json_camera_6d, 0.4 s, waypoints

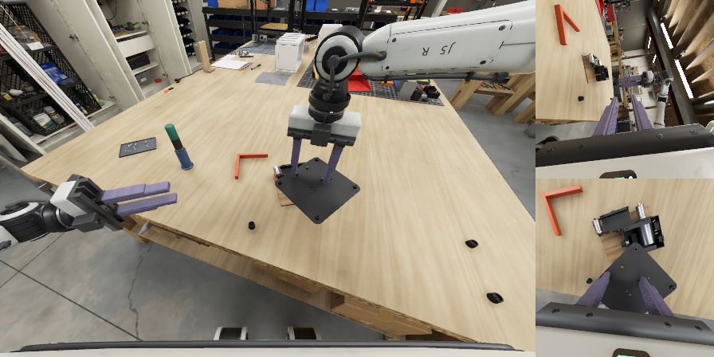R 108 -11 457, 0 67 74, 96 20 -19, 69. L -223 33 396, 96 -20 18, 0 -67 -74, 30. Base. Head 0 48. Camera 513, 0 -67 -74
{"right": {"position": [0.108, -0.011, 0.457], "rotation": [0.274, -0.716, 0.642, 0.962, 0.201, -0.186], "gripper": 0.069}, "left": {"position": [-0.223, 0.033, 0.396], "rotation": [-0.270, -0.715, 0.645, -0.004, -0.669, -0.744], "gripper": 0.030}, "base": [0.000, 0.000, 0.000], "head": [-0.002, 0.839]}

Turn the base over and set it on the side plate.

{"right": {"position": [0.018, -0.026, 0.448], "rotation": [0.453, -0.665, 0.594, 0.892, 0.339, -0.300], "gripper": 0.060}, "left": {"position": [-0.223, 0.034, 0.396], "rotation": [-0.271, -0.716, 0.643, -0.005, -0.667, -0.745], "gripper": 0.030}, "base": [0.000, 0.000, 0.000], "head": [-0.001, 0.838]}
